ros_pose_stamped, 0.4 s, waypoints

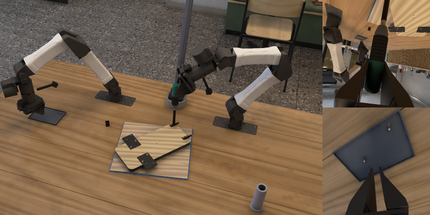R 308 -555 39, 3 1 -100, 31 95 1, 13. L 175 45 205, 34 -78 -53, 91 40 -1, 30. Camera 1355 363 1150, -73 -24 -64, -32 95 1
right_pose: {position: {x: 0.3082, y: -0.5554, z: 0.0392}, orientation: {x: 0.159, y: 0.987, z: 0.005, w: 0.013}}
right_gripper: {position: 0.0135}
left_pose: {position: {x: 0.1749, y: 0.0454, z: 0.2046}, orientation: {x: 0.476, y: 0.734, z: -0.267, w: 0.405}}
left_gripper: {position: 0.0297}

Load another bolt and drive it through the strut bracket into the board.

right_pose: {position: {x: 0.2910, y: -0.5732, z: 0.0256}, orientation: {x: 0.180, y: 0.984, z: -0.002, w: 0.001}}
left_pose: {position: {x: 0.1755, y: 0.0454, z: 0.2049}, orientation: {x: 0.475, y: 0.734, z: -0.268, w: 0.404}}
left_gripper: {position: 0.0197}
